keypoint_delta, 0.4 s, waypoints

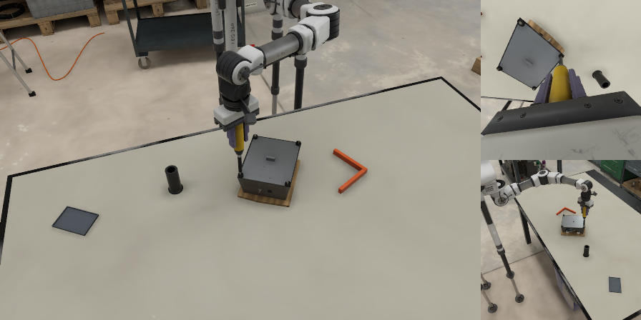R -31 716 775, 1 100 0, -80 0 -61, 30. Base. Camera 954, -3 72 70, 100 4 0

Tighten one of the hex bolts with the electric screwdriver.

R500502500492500495508500507 B500500500
